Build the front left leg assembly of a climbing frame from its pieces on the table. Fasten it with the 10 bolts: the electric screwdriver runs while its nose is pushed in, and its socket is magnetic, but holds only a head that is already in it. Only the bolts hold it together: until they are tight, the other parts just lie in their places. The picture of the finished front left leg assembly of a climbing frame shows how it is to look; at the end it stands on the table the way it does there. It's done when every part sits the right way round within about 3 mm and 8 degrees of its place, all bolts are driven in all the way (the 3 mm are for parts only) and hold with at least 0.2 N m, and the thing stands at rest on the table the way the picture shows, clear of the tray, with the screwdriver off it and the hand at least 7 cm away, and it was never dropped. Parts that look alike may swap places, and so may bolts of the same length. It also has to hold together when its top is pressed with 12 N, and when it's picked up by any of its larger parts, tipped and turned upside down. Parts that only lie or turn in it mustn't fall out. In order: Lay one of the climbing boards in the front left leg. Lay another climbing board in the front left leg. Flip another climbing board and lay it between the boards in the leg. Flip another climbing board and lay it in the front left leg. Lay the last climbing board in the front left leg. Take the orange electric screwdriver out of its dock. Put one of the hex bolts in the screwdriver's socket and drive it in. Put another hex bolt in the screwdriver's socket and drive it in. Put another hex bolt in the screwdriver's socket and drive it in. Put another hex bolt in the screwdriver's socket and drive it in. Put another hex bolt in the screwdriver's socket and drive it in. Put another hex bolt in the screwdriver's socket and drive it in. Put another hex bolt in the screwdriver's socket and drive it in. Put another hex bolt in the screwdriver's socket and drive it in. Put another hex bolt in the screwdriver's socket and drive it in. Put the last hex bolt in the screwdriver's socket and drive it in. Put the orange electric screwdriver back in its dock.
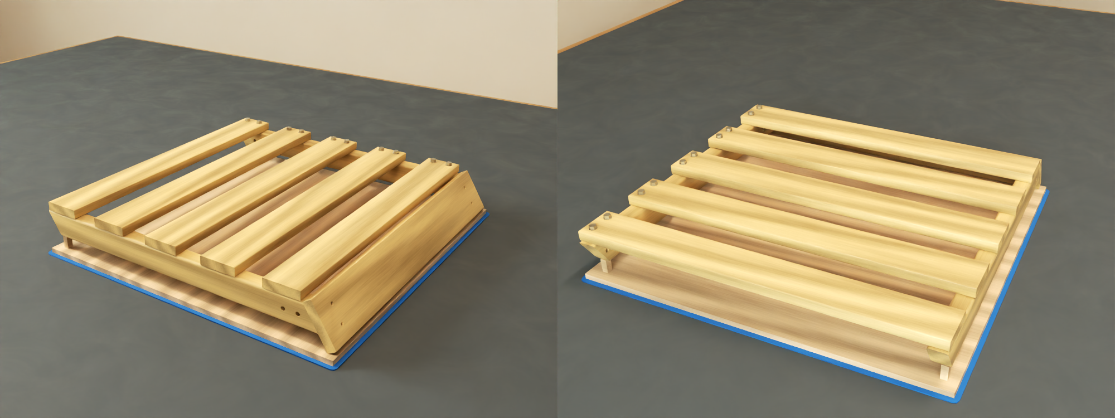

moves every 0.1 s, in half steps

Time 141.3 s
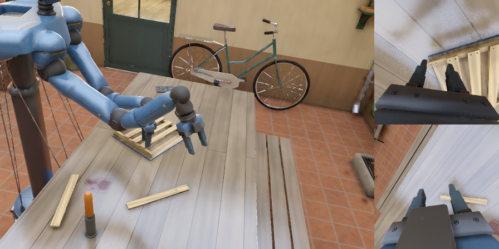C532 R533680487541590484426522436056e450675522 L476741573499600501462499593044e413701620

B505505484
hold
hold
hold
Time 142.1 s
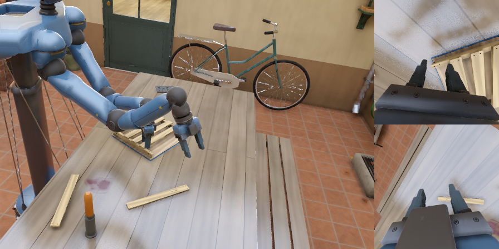C532 R531680483540590483424522438056e448675521 L476741571499600501465499594044e415701620

hold
hold
hold
hold
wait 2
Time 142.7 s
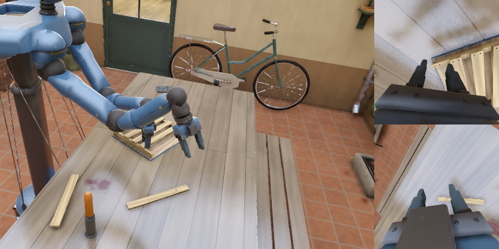C532 R531680483540590483424522438056e448675521 L476741571499600501465499594044e415701620

hold
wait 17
R498502500500498500512 L500500502
R495516505497492505500 L512502516498496499500
R492538508494482510500 L524504533497492495500
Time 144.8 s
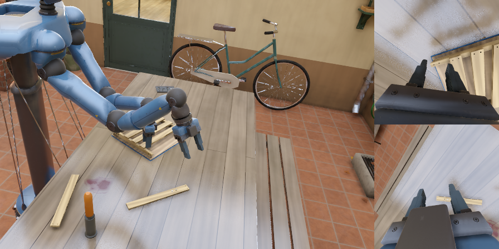C532 R530683484539591483427519435057e448676521 L477741573500600500463500593044e415701620

R485564516493468514500 L538508555494486491500
R478584522491458521500 L551508574491482488500
R473594523489452523500 L553508586490480486500
R471594523491450523500 L550506591490480486500
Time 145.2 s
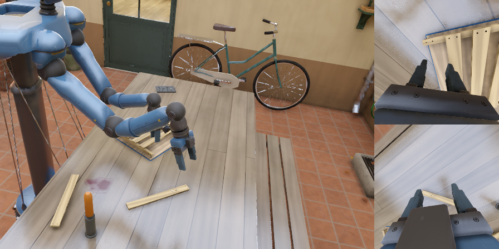C532 R525701488530595488450505414068e445685524 L488743590510599494451510587044e415707630

R467592526492448520500 L543504595492480485500
R463590527494448520500 L537502596492480485500
R461588528494448520500 L531502595494480485500
R458588531496448519500 L527500598494480485500
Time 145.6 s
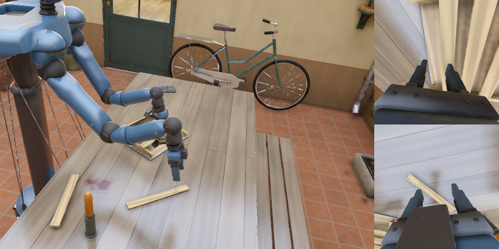C532 R517722495519598493488495401068e439695527 L496743611522597491440521577044e412714642

R456588531498448519500 L522496602494480485500
R454586530498448519500 L518494601494480485500
R450584530500446518500 L512494596496480484500
R450580530502448518500 L506494587497482486500
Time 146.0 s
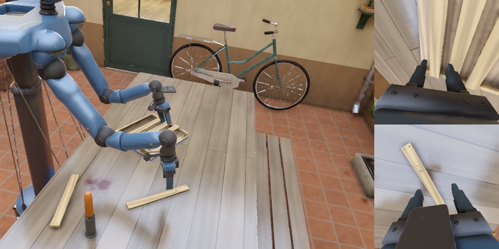C532 R506741502506600498529496404068e432705531 L499742633534593491432531567044e407719652

R455576527503456514500 L503494565500486490500
R462570521503464512500 L501494541500490492500
R476554512502478508500 L501498520
R489538505500490502500
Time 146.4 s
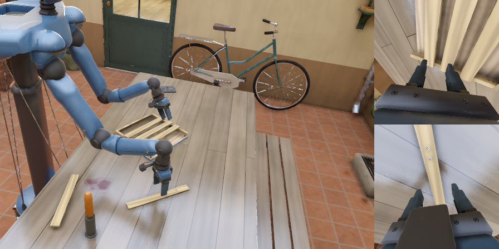C532 R499754506499600500550500413068e426711534 L499741641539592493430535562044e404721656

R497520503
hold
R500498500 L498498500
hold
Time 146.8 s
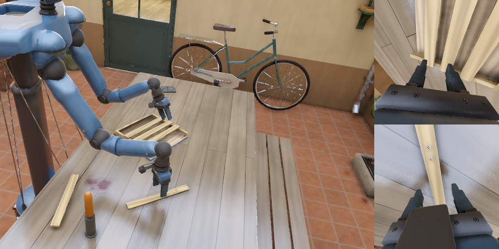C532 R499756506500600500550500414068e425711535 L499741641539592493430535563044e404721656

hold
hold
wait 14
R500508500
R500524502502502500500
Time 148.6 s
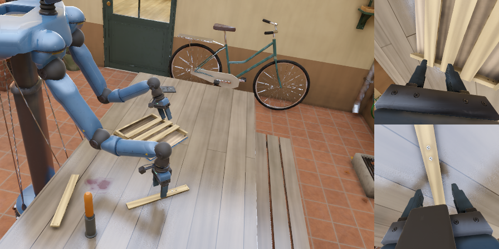C532 R499757506500600500550500413068e425712535 L499741641539592493430535563044e404721656

R500536502502502500482
R500538500
R500532500
R500522500
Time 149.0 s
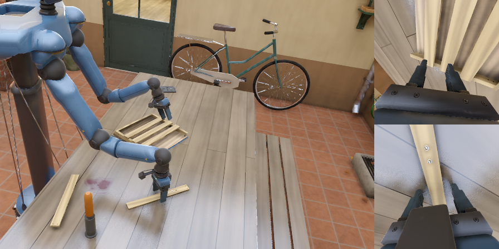C532 R499765506500600501549501413063e425712535 L499741641539592493430535563044e404721656

R498512500
R498506500
R498504500
hold
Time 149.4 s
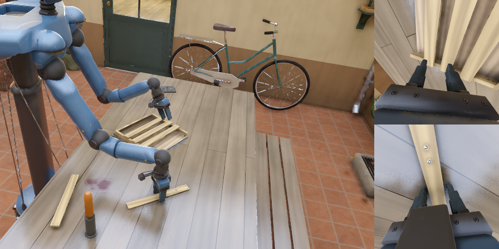C532 R499767506500600501549501413050e424712535 L499741641539592493430535563044e404721656

R500500500
R500500500500500500460
R500500500500500500460
R500500500500500500460
R500498500
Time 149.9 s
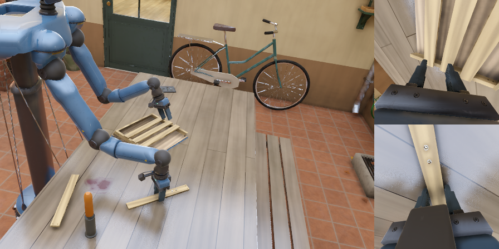C532 R499767506500600501549501413035e424712535 L499741641539592493430535563044e404721656

R500498500500500500462
hold
hold
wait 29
R498492500 L500494500498500499524
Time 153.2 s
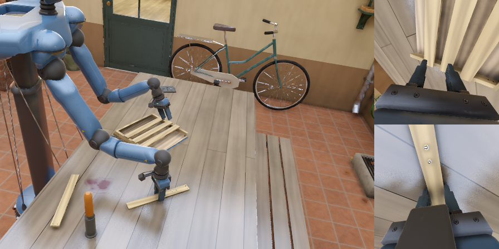C532 R499767506500600501549501413034e424712535 L499741641539592493430535563044e404721656

R500474500 L503476503493498497500
R500450502 L504452507489496496500
R503428505502498500500 L505426511484494494500
R510422516507496496500 L503408514482496492500
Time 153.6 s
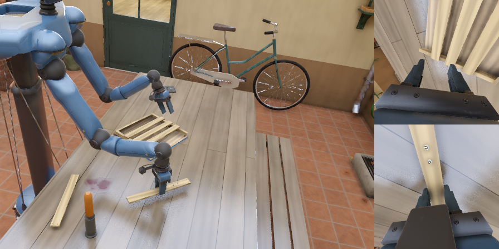C532 R500755507501600502550501414034e425712535 L500729642543589485430544556063e406720658

R520436534516490488500 L497400515479496491500
R529450553524484482500 L493402514481498490500
R531454562530480479500 L489410515484500492500
R530450567530478479500 L488420511484500494500
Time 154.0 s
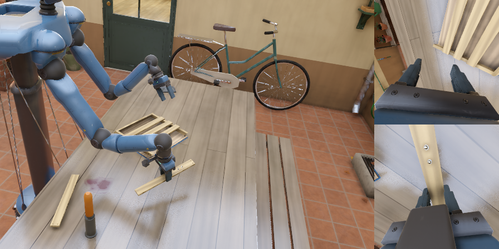C532 R506743519513597521561509422034e427710534 L498708645549583474433556549068e412717661

R528446567529478477500 L496440499485500499500
R524440566531478476500 L508462484483500506500
R518436566531476476500 L527486457474500519500
R511434565529476477500 L538500435467500533500
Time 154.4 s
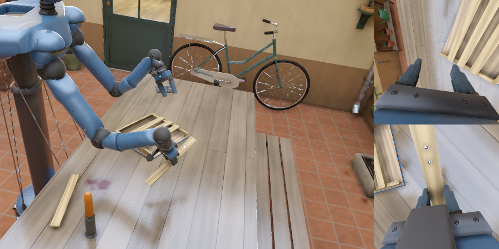C532 R510730534523587544576513436034e427710534 L502702639542582460427556539068e419712663

R507430562529476477500 L541500422464500539500
R502428561529474475500 L536494419463498542500
R496426561527474475500 L528488419464496546500
R491436564528476479500 L519480424466494547500
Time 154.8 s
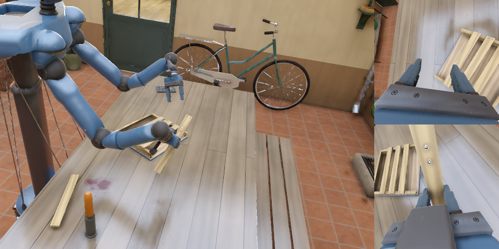C532 R510714547527571565588509454034e428709534 L509700622516577439411538524068e431700660

R490460572533482482500 L514474429468494547500
R490482580538488487500 L509468432470494548500
R487490585543492490500 L505462435471494550500
R484492582544494494500 L502458438473494552500
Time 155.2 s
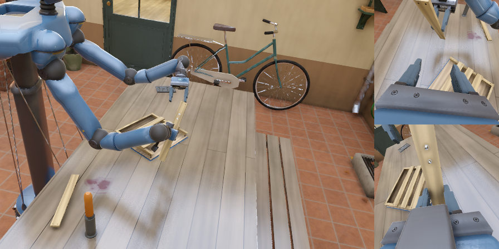C532 R507710565526546585593512465034e423714538 L511693607492563423401506515068e440687658

R481490576544496496500 L498452441476494553500
R479488569545498498500 L495448446479494552500
R477484561545498500500 L492446450481494550500
R478482553544500502500 L491448455482496547500
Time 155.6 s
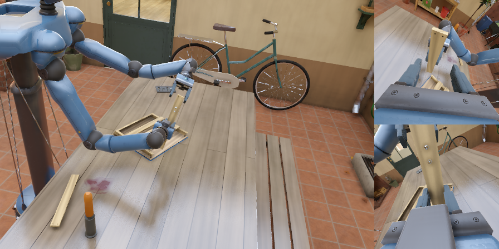C532 R503707578524519595594521472034e415720543 L509683596476546415404473513068e446673654

R476482545544502504500 L490460457486496538500
R476480537545502506500 L488474460490498527500
R478480528543502508500 L487492464495498515500
R481482523542504511500 L492502473
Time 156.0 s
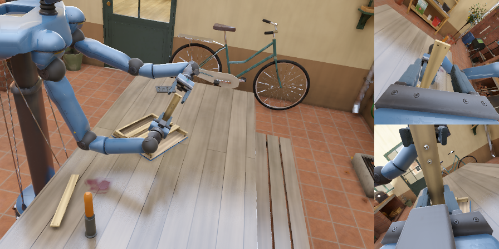C532 R498702587526485595591535480034e406725548 L507678587469533411413453514068e448668651

R483484516538504512500 L495504487
R486488510533502511500
R490492502524502507500
R494496501515502505500 L500500500
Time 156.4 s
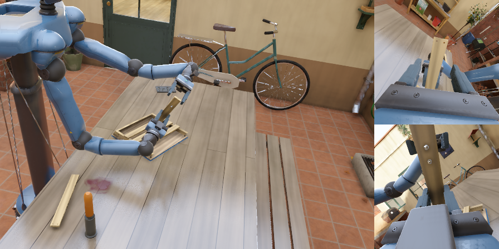C532 R496700588530467589588545487034e399728551 L506678586469533411412454513068e447669650

R496498501
hold
hold
hold
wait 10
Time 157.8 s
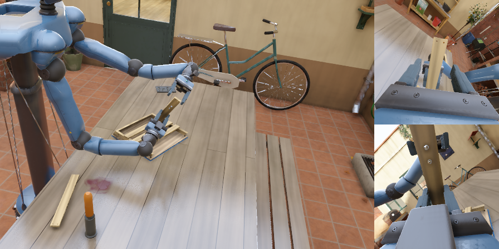C532 R495700588530466589588546488034e398728551 L506678586469533411412454513068e447669650

L497500497
L494506483
L489512470500500500482
L488514466
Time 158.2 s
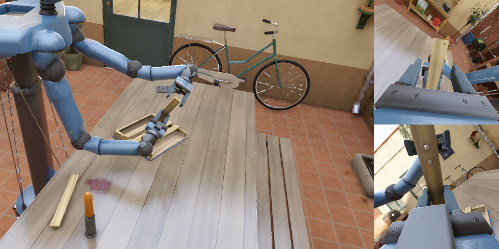C532 R495700588530466589588546488034e398728551 L505680581469533411412454513068e446671648

L488514468
L491510478
L494504485
L496502491
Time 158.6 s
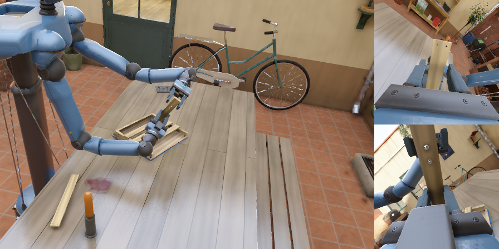C532 R495700588530466589588546488034e398728551 L503682576469533411412454513050e445673645

L497502495
hold
L498498500500500500460
L498498500500500500460
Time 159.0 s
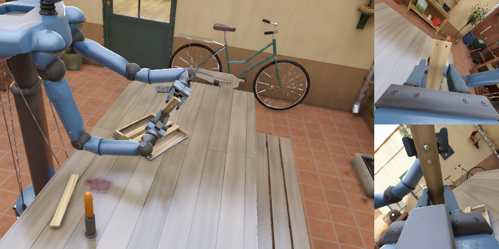C532 R495700588530466589588546488034e398728551 L503682576469533411412454513050e445674645

L500500500500500500460
L500500500
L500498500500500500460
L500498500500498498490
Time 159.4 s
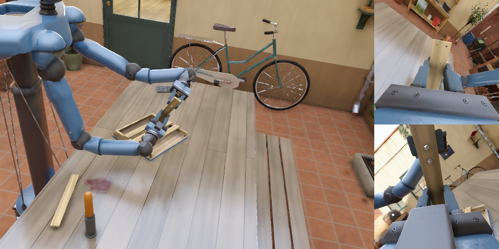C532 R495700588530466589588546488034e398728551 L503682576469533411412454513034e445673645

L500498500500498498490
L500500500500500500490
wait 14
R500498500500500500522
hold
hold
hold
hold
hold
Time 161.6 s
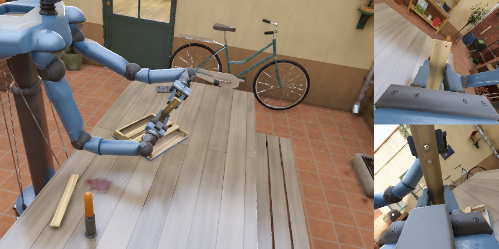C532 R495700588530466589588546488034e399728551 L503682576469533411412454513034e445674645

hold
hold
hold
hold
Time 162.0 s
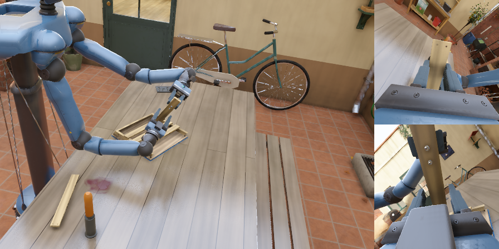C532 R495699588530466589588546488056e399728551 L503682576469533411412454513034e445674645

R497502495
R491510480
R487518464498500500500
R488526458492502500500
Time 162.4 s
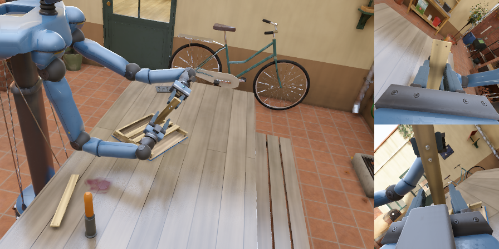C532 R494702583531467589588546487056e398728550 L503682576469533411412454513034e445674645

R493536463482502500500 L500498502
R505550478466504504500 L501496512501502498500
R518562490454506505500 L499500515505504495500
R525570486446510505500 L489514498512508489500
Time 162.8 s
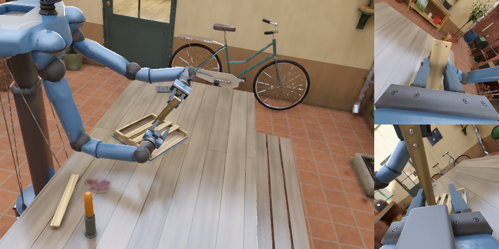C532 R496715579535493594586542471056e399728548 L503683578468537412411456514034e445673646

R528572471442510508500 L478530476519512483500
R527572457443512510500 L468540458524516480500
R523568443445514509500 L464544453525520477500
R521564431443516511500 L463546457527522475500
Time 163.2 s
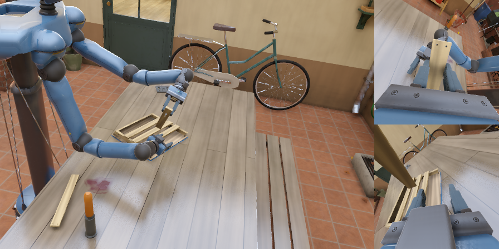C532 R502731568543535584580530447056e402726545 L496692569465556425407468519034e443673638

R518558422443516511500 L463544464527520475500
R516550410444518513500 L465540465525520476500
R513542400446520513500 L466536469525522476500
R507536391448522514500 L469534474525520476500
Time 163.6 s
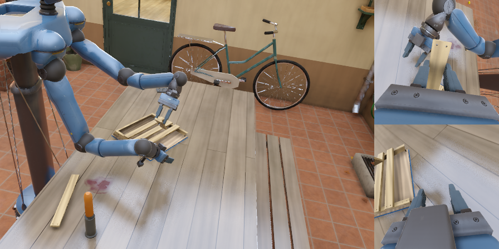C532 R505742548547568556569511428056e405725543 L489701562467576444406481529034e439674628

R502526388450522514500 L478540485524518478500
R496518388450524514500 L491556504521516476500
R492510387454524515500 L502574524521516476500
R486498388456524515500 L507586539523516476500
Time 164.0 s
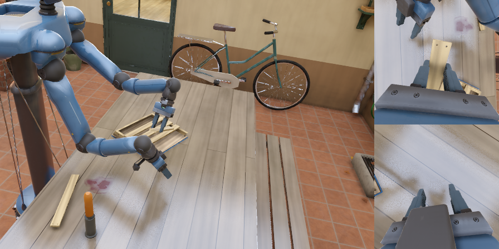C532 R504745522546587519555490417056e408723541 L488715565476589462408492539034e434679624

R481490394458526514500 L512588549523516474500
R479484402462524513500 L509586553525518474500
R478482417468520512500 L508582558527520475500
R480484441477516507500 L506576560527522477500
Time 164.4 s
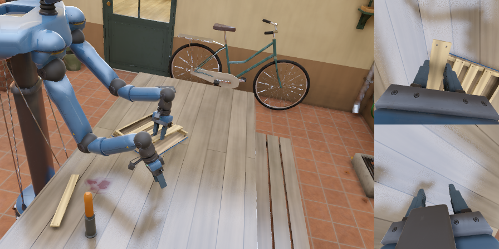C532 R500743504539592491544473414056e410722539 L490731575488597479413500549034e428690625

R485490464487510505500 L504572559528522481500
R494496483 L502566551525518484500
R499498496498502500500 L501558539518514490500
L501546522509508494500
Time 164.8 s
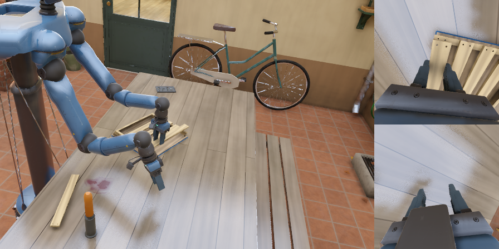C532 R499742499536592484540469414056e411721538 L491747587498600499421499562034e423698627

R500500502 L502530508503504497500
L500514502
hold
L498500500
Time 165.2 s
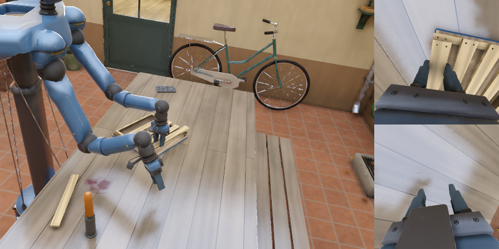C532 R499742499536592484540469414056e411721538 L491750587499600499422499563034e422698627

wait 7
L500498500
hold
hold
L495506495
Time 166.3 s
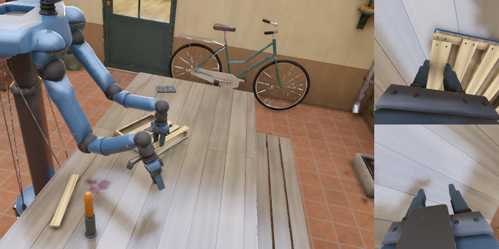C532 R499742499536592484540469414056e411721538 L491750587499600499422500563034e422699627

L491514488502500500500
L491518490
L497518495
L498516499
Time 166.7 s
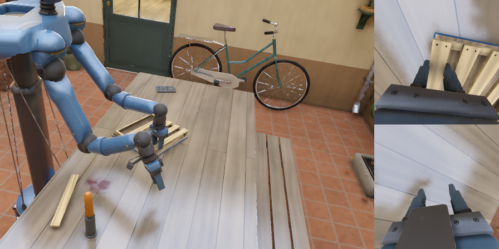C532 R499742499536592484540469414056e411721538 L490755585499600500422499563034e421699626

L498508500
L500502500
L500500500
L500502500
hold
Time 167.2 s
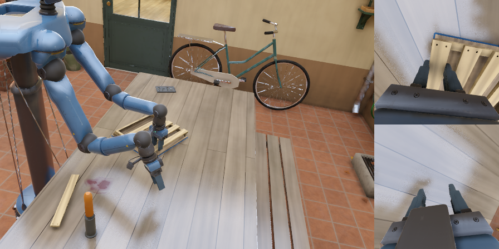C532 R499742499536592484540469414056e411721538 L490755585499600500422499563034e421699626

L500502500500500500500
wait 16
L500502500500500500515
L500502500500500500510
hold
hold
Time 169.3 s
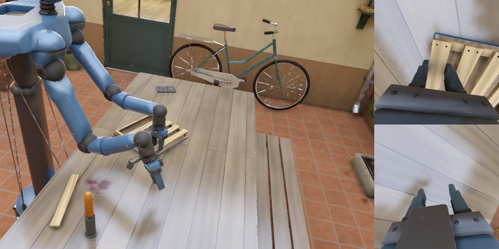C532 R499742499537592484540469414056e411721538 L490756585499600500422499563045e421699626

hold
hold
hold
hold
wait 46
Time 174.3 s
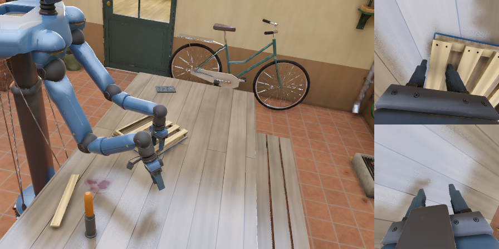C532 R499742499536592484540469414056e411721538 L490756585499600500422499563044e421699626

L500494500
L500478500
L502458501500500498500
L514442507497498495500
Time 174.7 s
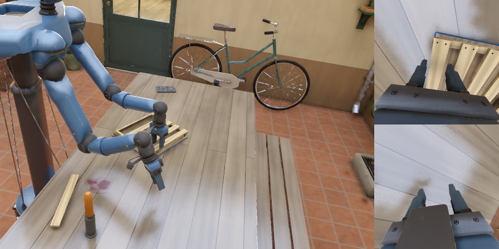C532 R499742499536592484540469414056e411721538 L490750585500600500422500563044e421699626

L531436517494494491500
L553440531490490484500
L567446542487488478500
L573446548486486475500
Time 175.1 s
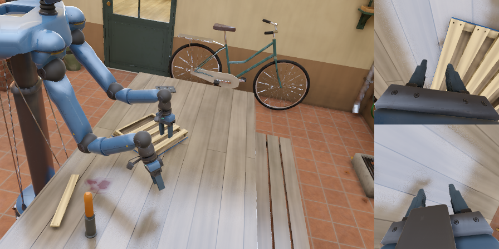C532 R499742499536592484540469414056e411721538 L503736593514599492418516556044e424699631

L570444553488486474500
L565444557490486474500
L561442557490486474500
L557438558490486474500
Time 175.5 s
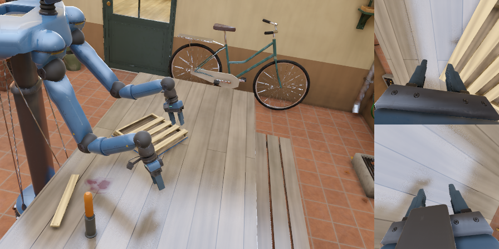C532 R499742499537592484540469414056e411721538 L517724605534593486418537544044e426700638

L552436562490486474500
L548436565492488473500
L544436566492488473500
L539434567492486473500
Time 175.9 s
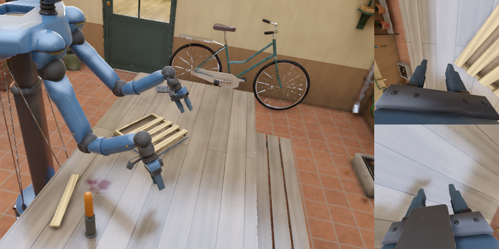C532 R499742499536592484540469414056e411721538 L527709620554583484424556533044e428701645

L534434566494486475500
L527438563494488477500
L522444557495490479500
L514460540498494484500
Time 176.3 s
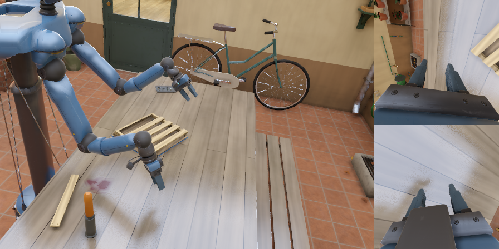C532 R499742499536592484540469414056e411721538 L533697633568572486432569525044e428702651

L506474525500496490500
L503488512
hold
hold
hold
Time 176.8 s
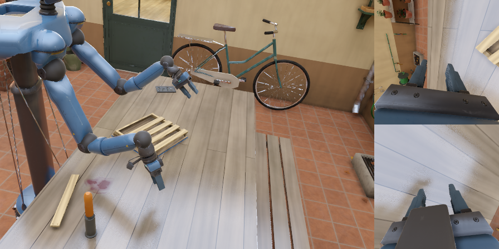C532 R499742499536592484540469414056e411721538 L533694635570570487434571524044e429702652

hold
R498496500 L498496500
R498490500e500490500 L498490500
R500480500e500480500 L500480500
R500472500e500470500 L500470500e500470500
